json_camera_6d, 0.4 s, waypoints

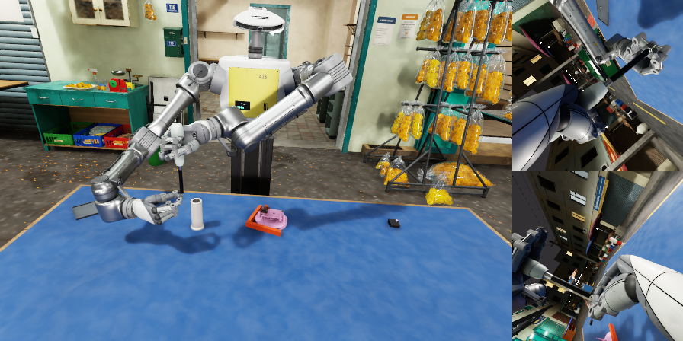R -224 81 849, 89 -34 31, 44 44 -78, 0, tips 19 44 122, 20 56 123, 7 48 68, -12 47 60. L -226 -37 722, -27 48 -83, 95 1 -30, 0, tips 19 -51 132, 17 -66 134, 7 -41 78, -9 -36 72. Base. Camera 628, 5 -90 -43
{"right": {"position": [-0.224, 0.081, 0.849], "rotation": [-0.130, -0.832, -0.540, 0.444, 0.438, -0.782], "gripper": 0.000, "thumb": [0.019, 0.044, 0.122], "index": [0.020, 0.056, 0.123], "middle": [0.007, 0.048, 0.068], "ring": [-0.012, 0.047, 0.060]}, "left": {"position": [-0.226, -0.037, 0.722], "rotation": [0.133, 0.875, 0.465, 0.955, 0.013, -0.297], "gripper": 0.000, "thumb": [0.019, -0.051, 0.132], "index": [0.017, -0.066, 0.134], "middle": [0.007, -0.041, 0.078], "ring": [-0.009, -0.036, 0.072]}, "base": [0.000, 0.000, 0.000]}

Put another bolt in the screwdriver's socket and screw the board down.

{"right": {"position": [-0.224, 0.081, 0.849], "rotation": [-0.129, -0.832, -0.540, 0.444, 0.438, -0.782], "gripper": 0.000, "thumb": [0.022, 0.050, 0.119], "index": [0.020, 0.053, 0.122], "middle": [0.007, 0.048, 0.068], "ring": [-0.012, 0.047, 0.060]}, "left": {"position": [-0.226, -0.037, 0.722], "rotation": [0.134, 0.873, 0.469, 0.955, 0.013, -0.298], "gripper": 0.000, "thumb": [0.018, -0.052, 0.132], "index": [0.017, -0.066, 0.134], "middle": [0.007, -0.042, 0.074], "ring": [-0.011, -0.040, 0.066]}, "base": [0.000, 0.000, 0.000]}
